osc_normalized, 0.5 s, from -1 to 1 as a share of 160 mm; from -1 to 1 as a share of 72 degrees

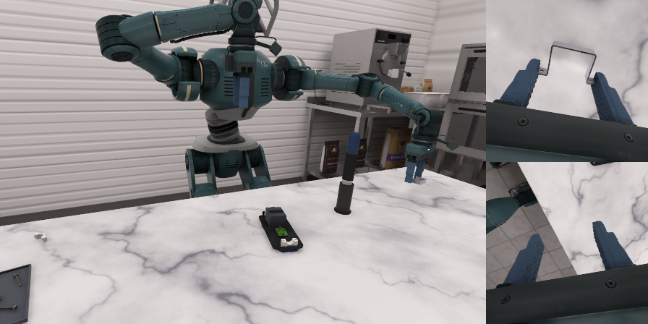R 379 -141 301, 0 0 -100, 98 -17 0, 60. L 474 490 48, 2 -3 -100, 21 -98 3, 62. Base. Camera 1050 -436 373, -86 40 -31, 41 91 4

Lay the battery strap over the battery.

[0.000, 0.000, 0.000, 0.000, 0.000, 0.000, -0.09, -0.117, -0.646, 0.197, -0.119, -0.085, -0.278, 0.05, 0.000, 0.000, 0.000]
